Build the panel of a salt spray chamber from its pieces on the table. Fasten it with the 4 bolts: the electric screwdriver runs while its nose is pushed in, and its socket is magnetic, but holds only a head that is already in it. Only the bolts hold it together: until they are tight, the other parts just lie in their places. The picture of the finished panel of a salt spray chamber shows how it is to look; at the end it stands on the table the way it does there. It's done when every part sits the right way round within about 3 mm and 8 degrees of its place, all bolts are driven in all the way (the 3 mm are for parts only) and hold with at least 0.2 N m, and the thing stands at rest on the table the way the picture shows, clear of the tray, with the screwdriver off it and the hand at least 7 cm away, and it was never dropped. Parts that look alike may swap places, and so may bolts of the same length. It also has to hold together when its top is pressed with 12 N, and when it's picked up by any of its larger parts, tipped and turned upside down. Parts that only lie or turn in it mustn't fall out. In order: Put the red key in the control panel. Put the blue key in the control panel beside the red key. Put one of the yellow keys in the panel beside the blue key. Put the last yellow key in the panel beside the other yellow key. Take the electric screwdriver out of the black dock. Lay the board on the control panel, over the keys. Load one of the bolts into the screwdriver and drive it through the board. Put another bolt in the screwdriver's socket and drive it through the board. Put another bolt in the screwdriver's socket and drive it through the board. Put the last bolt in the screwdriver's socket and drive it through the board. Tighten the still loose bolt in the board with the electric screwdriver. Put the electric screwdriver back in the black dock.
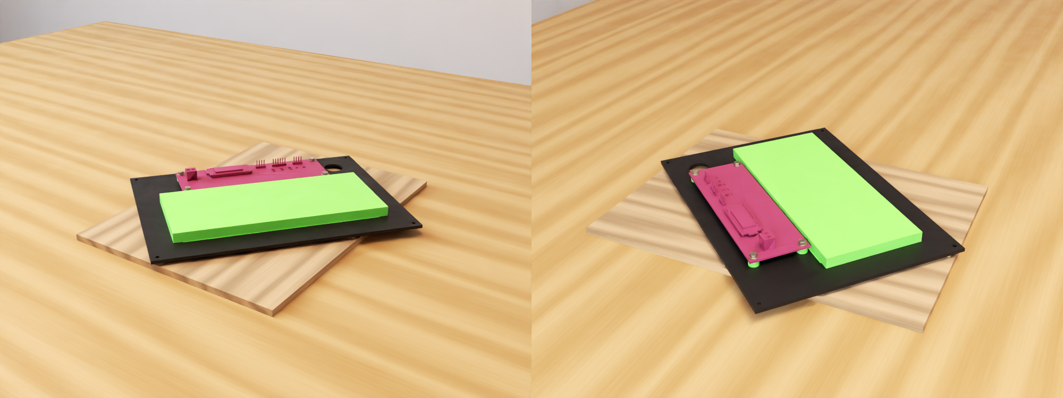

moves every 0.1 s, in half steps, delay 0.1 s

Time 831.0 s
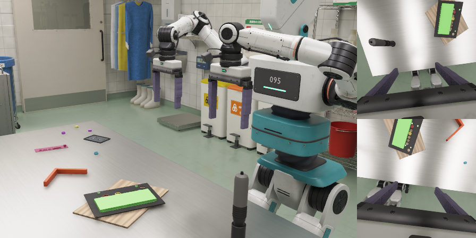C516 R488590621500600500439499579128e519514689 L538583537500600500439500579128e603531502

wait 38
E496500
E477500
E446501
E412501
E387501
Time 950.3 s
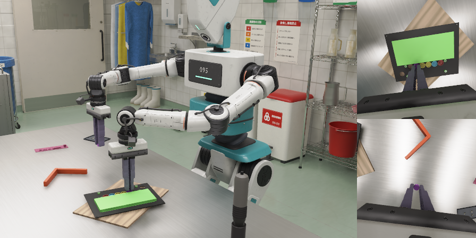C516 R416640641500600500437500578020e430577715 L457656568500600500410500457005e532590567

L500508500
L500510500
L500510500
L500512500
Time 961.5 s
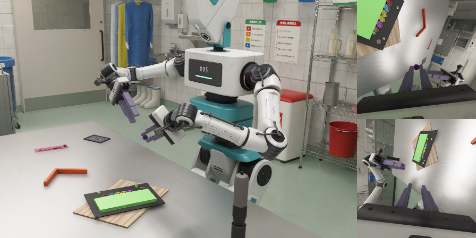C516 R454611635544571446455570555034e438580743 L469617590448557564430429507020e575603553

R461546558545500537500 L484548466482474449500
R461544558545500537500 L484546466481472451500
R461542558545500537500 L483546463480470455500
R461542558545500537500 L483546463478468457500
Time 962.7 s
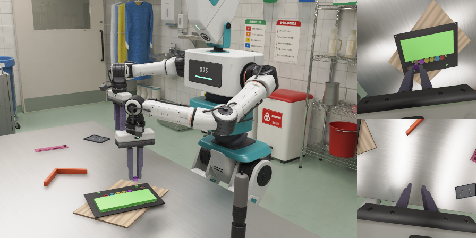C516 R435630661499600500437499578034e433575735 L462648570499600501409500457020e537588562

L500522497
L500510500
hold
hold
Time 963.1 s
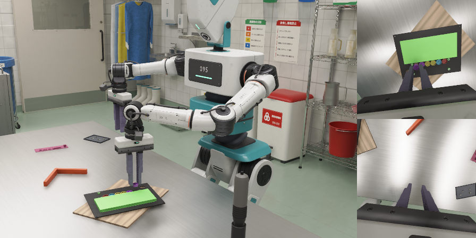C516 R435630661499600500437499578034e433575735 L462651570499600499410499457020e537589562

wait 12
L500502500
L500508500
L499514502
L499518502
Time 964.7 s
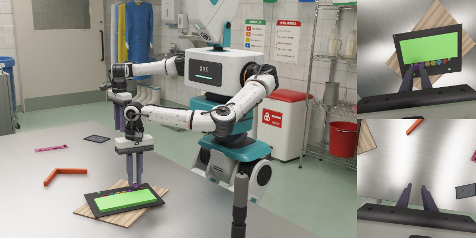C516 R436630661499600500437499578034e433575735 L462653570499600500410499457020e537590563

L499520502
L499518502
L500512500
L500508500
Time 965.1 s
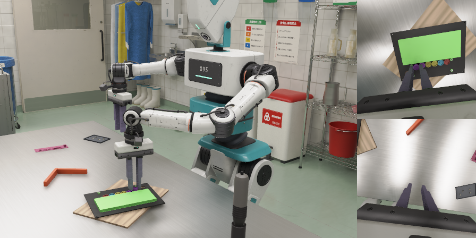C516 R435630661499600500437499578034e433575735 L462656570499600499410499457020e537591563

hold
hold
L500500500500500500515
L501500498501500498506
hold
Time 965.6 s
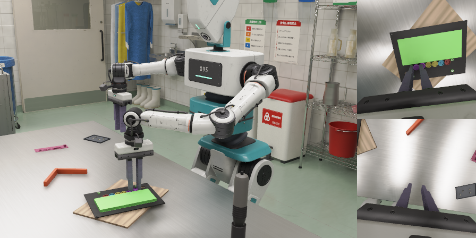C516 R436630661499600500437499578034e433575735 L462657570500600500410500457025e536591564

L500500500500500500500
hold
hold
hold
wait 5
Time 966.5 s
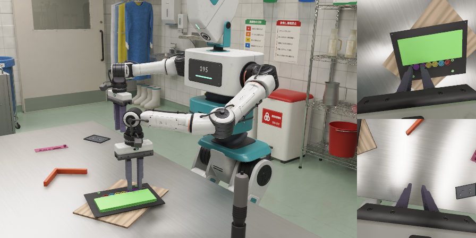C516 R435630661499600500437499578034e433575735 L462657570500600500410500457026e536591564

L500496500
L502492501
L502490501
L499494502
hold
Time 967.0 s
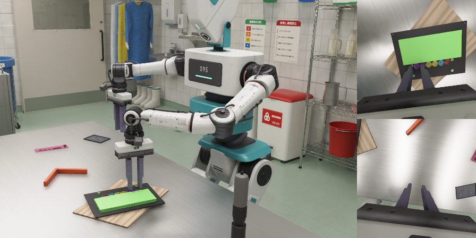C516 R436630661499600500437499578034e433575735 L462655570500600500410500457026e536591563

hold
L500500500500500500482
hold
hold
hold
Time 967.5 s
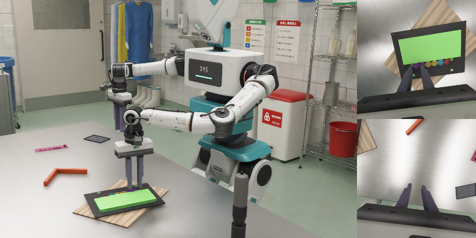C516 R435630661499600500437499578034e433575735 L462655571500600500410500457009e536591564

hold
L500504500
L500508500
L500510500
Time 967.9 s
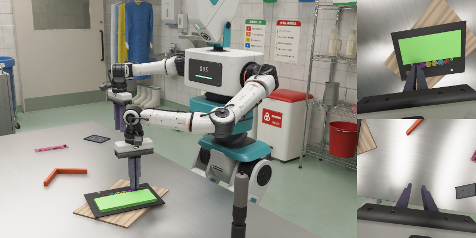C516 R435630661499600500437499578034e433575735 L462656571500600500410500457005e536591564

L500508500
L500506500
hold
hold
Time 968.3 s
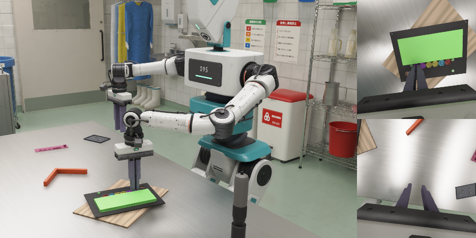C516 R436630661499600500437499578034e433575735 L462657571500600500410500457005e536592564

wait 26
L501494498
L501480498
L498456499
L497436500500500500540
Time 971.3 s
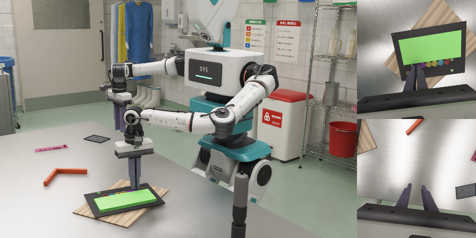C516 R436630661499600500437499578034e433575735 L462652570500600500410500457005e536590563

L498418499500506500540
L500406500500514500540e493452487
L498400499500522500540
L498402499500526500527
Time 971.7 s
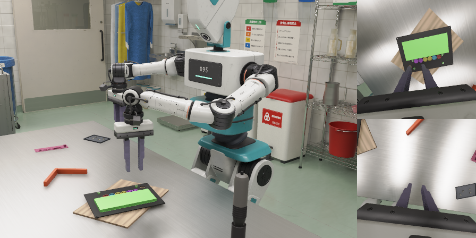C516 R436630661499600500437499578034e433575735 L462632570499600500406499466053e535580560

L505404494500530500500e497432487
L517410483501532498500e510416478
Re500502500 L536430462501530498500e534422468
R500500500 L551452444500530500500
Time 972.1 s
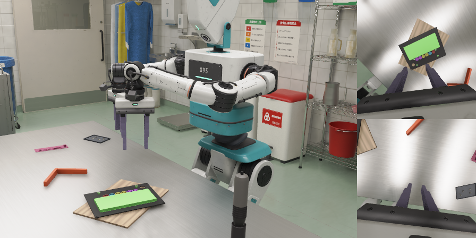C516 R435631661500600500437499578034e433576735 L466613566500600500401500489062e538565556

L559468434500532500500e562468462
L563482432501530498500e565472465
Re500502500 L564484428501530498500
L566488425501530498500
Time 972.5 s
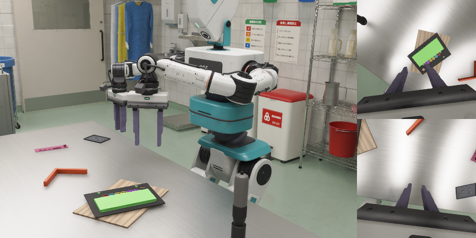C516 R436631661499600500437499578034e434575735 L479608551499600500401499513062e552559548

L566484425500530500500e562492478
R500498500 L566478428498532499500
L566482428498532499500
L565484426500530500500
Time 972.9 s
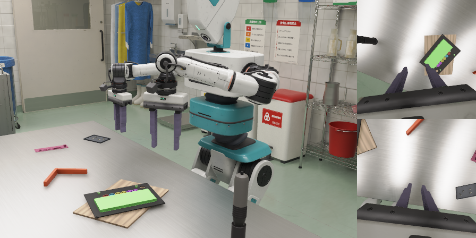C516 R436630661499600500437499578034e433576735 L494604534499600500407499536062e566558543

L564486428500530500500
L564486431498530499500
L564486431498532499500e539488496
L561486428498532499500
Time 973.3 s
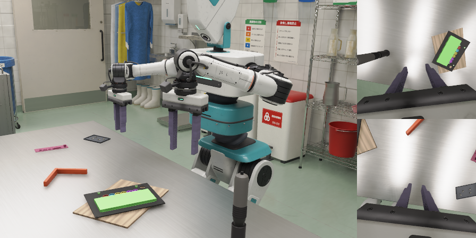C516 R436631661499600500437499578034e433576735 L508601518499600500418499557062e576557542

L561486428498530499500
L564486428498530499500
L566484428498532499500
L565486429500532500500
